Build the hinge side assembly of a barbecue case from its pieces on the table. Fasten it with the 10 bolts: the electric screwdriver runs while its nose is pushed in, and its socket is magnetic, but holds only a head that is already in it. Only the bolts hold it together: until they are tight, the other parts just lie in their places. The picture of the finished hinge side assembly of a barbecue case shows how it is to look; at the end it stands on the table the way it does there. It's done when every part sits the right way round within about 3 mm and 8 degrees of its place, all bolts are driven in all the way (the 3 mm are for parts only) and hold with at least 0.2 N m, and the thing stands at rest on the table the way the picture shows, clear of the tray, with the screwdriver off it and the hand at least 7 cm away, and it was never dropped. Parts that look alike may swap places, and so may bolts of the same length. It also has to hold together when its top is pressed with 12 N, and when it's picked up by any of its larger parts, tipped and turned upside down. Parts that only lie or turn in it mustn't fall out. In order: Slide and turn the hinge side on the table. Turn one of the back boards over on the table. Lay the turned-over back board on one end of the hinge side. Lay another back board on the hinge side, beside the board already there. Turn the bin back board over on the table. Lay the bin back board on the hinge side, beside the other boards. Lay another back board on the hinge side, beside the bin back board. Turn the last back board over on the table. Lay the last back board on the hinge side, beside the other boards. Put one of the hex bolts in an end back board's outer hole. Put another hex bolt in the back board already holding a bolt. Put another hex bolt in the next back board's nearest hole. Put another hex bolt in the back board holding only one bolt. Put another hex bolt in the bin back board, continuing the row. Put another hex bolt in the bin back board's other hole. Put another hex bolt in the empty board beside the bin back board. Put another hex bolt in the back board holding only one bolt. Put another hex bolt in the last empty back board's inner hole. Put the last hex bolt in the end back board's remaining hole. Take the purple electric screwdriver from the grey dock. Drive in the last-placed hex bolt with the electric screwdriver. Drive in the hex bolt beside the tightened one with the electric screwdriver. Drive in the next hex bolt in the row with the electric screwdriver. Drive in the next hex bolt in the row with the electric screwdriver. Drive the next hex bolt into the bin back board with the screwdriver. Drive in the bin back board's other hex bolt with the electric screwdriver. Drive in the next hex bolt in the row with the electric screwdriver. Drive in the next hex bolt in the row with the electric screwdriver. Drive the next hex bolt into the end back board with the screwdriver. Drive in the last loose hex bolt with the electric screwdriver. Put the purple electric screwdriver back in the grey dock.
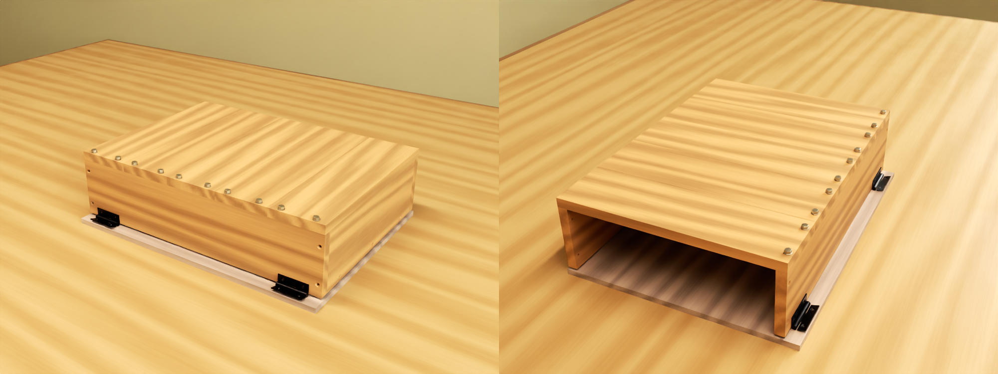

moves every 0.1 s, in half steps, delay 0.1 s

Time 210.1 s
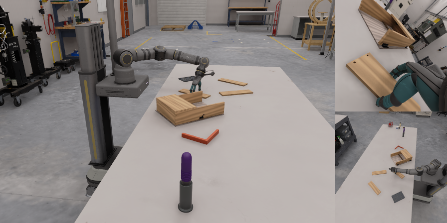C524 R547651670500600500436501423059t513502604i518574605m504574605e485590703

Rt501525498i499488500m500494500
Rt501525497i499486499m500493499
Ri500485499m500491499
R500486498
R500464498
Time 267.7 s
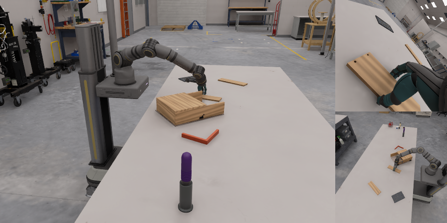C524 R554651657500600500544500590056t513505605i518574605m504575605e476569632

R500446500
R500450502500500502500
R500468500
hold
R500496500
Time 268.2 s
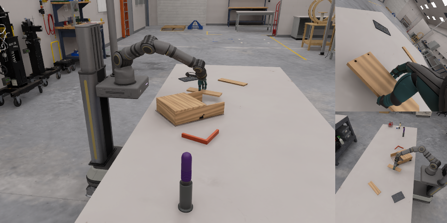C524 R554641657499600500544500590056t513505605i518574605m504575605e474564633

R500498500
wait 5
Rt501522498i500485499
hold
hold
Ri499485499
hold
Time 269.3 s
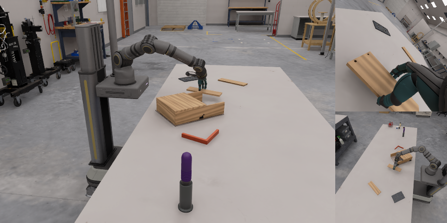C524 R554641657499600500544500590056t512505605i518574605m504575605e474564634

hold
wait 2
R500494498
R499472488500504498500
R496448476500510498500
R492422463500514498500
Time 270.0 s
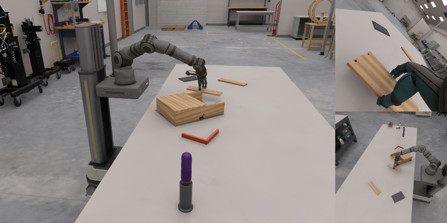C524 R554638656500600500546500589056t512505605i518574605m503574605e474563633

R491410455500518500500
R492404443500522500500
R490412431498526500500
R489434415498532498500
R486460403498538498500
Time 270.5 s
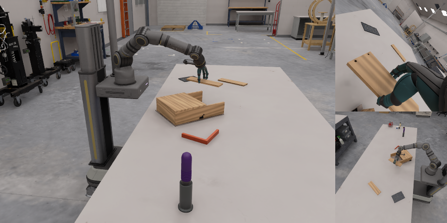C524 R552619644500600499560500580056t512505605i518574605m503574605e465553634

R485484395500542498500
R483496393500542498500
R485508395498542498500
R486518401498540498500
R488528413498536498500
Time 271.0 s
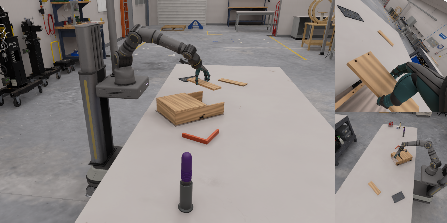C524 R548617621502600499582499557056t512505605i518574605m503574605e458549631

R489534425498530500500
R490534441498524500500
R493528455500518500500
R496518474500510498500
hold
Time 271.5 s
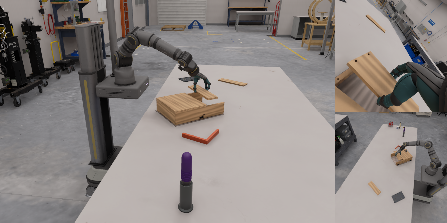C524 R546624606502600498592499539056t512505605i518574605m503574605e456552627

hold
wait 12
R500500500
R500512500498500500500
R500526502i500485499
R500534502496500500500
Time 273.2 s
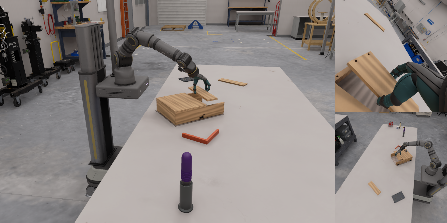C524 R546625605502600497592499538056t512505605i518574605m503574605e456552626

R498530500
R498520500
hold
hold
hold
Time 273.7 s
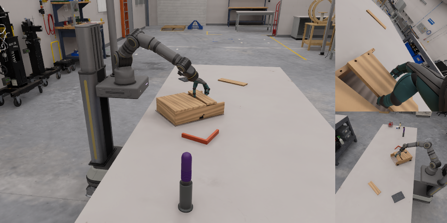C524 R546631605503600496592499538056t512505605i518574605m504574605e457554625

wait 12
R498498500502500502500
R496496498506502504500
R496496498t502523497
R496500500
R498502502502500500500
R498504502
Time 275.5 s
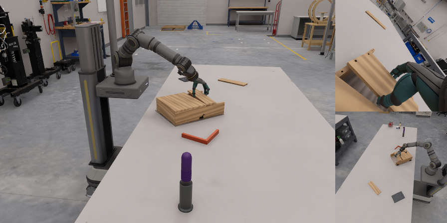C524 R545630605501600498593500538056t513505605i518574605m504574605e457554625

R500504500i500485499m500491499
R500502498t501517498i500487499m500492499
R500500496t501514499i500489500m500493500
R500500496t501513500i499491500m500494500
R502500496t501512500i499492500m500495500
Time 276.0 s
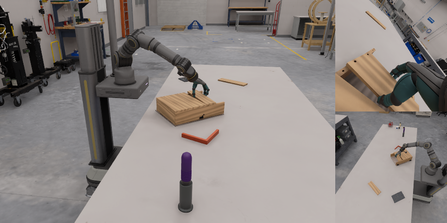C524 R545631605501600499593500538053t513507604i518572605m504573605e457555625

Rt501510500
Rt501509499
Rt500512499i500492499
Rt500513499
R500498502t500512499
Rt500511499i499493500
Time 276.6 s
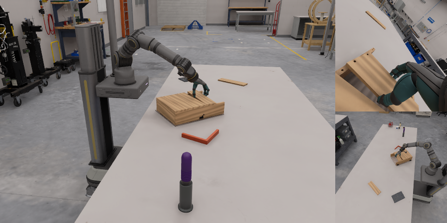C524 R545631605501600499593500538052t513507605i519571605m504572605e457555625

Rt500509499i499494500
Rt500508500m500497500
R500500500i500495500
Rt500507500
hold
Rt500510500i500494500
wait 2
Rt500511499i499493500m500496499
Rt501512499i499492500
Rt501513499i499491500m500495499
hold
Ri500492499
Rt500512499
hold
Rt500511499m500496500
Rt500510500i499494500m500497500
R498500502504500500500t500509500
R498500502506500500500i500495500
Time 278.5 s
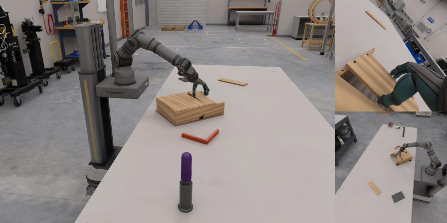C524 R545631605501600499593500538052t513507605i518571605m503572605e457555625

R498500500t501510499i500494500
R500500498t502512499i500493500m500496499
Rt502513499i500492500
R502500496t501511499
R502500496t501510500i500493500
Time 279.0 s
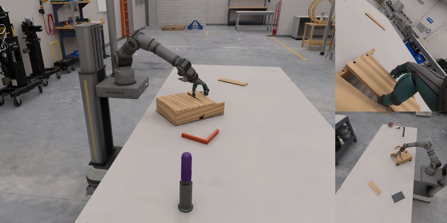C524 R545631605501600501593499538052t513507605i518571605m503572605e457556624

R502500496
R500500498t500509500i499494500m500497500
Rt500510500
R498500500t500512499i499492499m500496500
R498500502t500514498i499491499m500495499
Ri499490499
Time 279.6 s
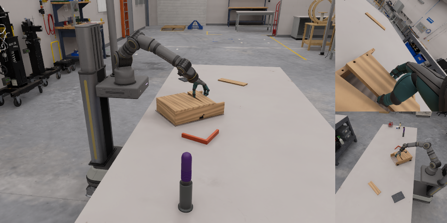C524 R545631605501600501593499538052t513507605i518571605m503572605e457556624

Rt500513499i500491500
Rt500510500i500493500m500496500
Rt500508500i500495500m500497500
Rt500507500
hold
Rt501508500
Rt501510500i500494500
Ri500493500m500496500
Rt501511500
Rt501512499i499492499
Rt501513499m500495499
Ri499491499
Ri500492500
Rt501511499i500493500m500496500
hold
Rt501510500
Rt501509500i500494500
R500500500502500500500t501508500m500497500
R498500502506502502500t501509500
Rt501511499i499493499m500496499
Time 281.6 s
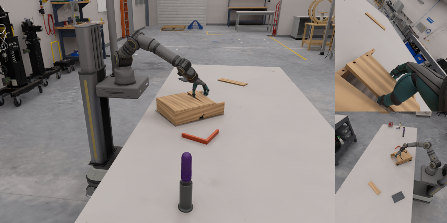C524 R545631605501600502593499538052t512507605i518571605m503572605e457556624

Rt501512499i499492500
R502500498502500500500
Ri500493500
R504502496t502510500
R504502496i500494500
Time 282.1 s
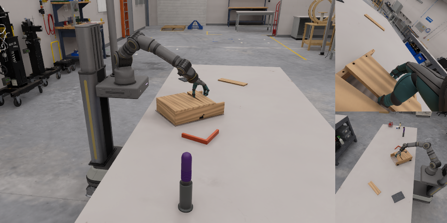C524 R545631605500600505593499537052t512507604i518571606m503572605e457557624

R502500496
Rm500497500
R500500500t501512499i499493499
Rt500513499i499492499m500496500
R500500502
hold
Rt501511500i500493500
Rt501510500i500494500
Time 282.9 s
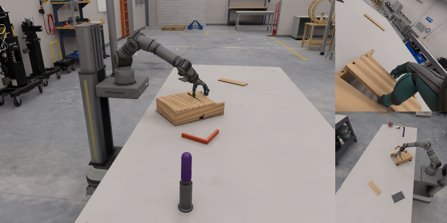C524 R545632605500600505593499537052t512507605i517571606m503572605e458557624

Rt501509500m500497500
Rt501510500m500496500
Rt501512499i499492500
Rt501513499
hold
Rm500495499
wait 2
Rt501512499
hold
Rm500496499
hold
Rt501511500i500493500
R502500500502500500500t501509500i500495500m500497500
Rt500503500i500498500m500499500
Rt500499500i500501500m500501500
Rt500499500m500501500
R502500500t500499500i500502500m500502500
Rt500498500i500503500m500503500
Rt500497500i500504500m500504500
Rt500497500
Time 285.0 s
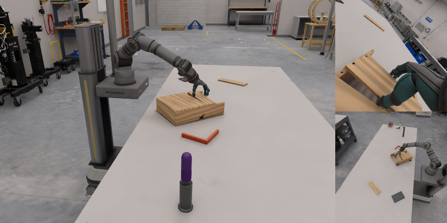C524 R545632605500600506593498537057t512504605i518573606m503574605e458558623

hold
hold
R500498500500500502500t500498500i500502500m500501500
R500496502494500506500t501498500
R498494506487500509500
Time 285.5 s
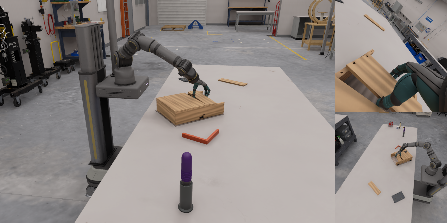C524 R545632605499600506593499537062t512502605i518577606m503577605e458558624

R497492508481500511500
R497494508479498513500
R499494510479498513500
R499494508479498513500
R497494508481498513500
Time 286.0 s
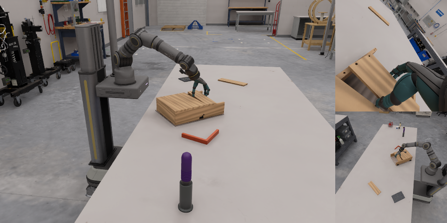C524 R545630606491599493592511537064t513501605i518578606m503578605e461553629

R498494506483498511500
R500496504490500507500
hold
hold
R500500500
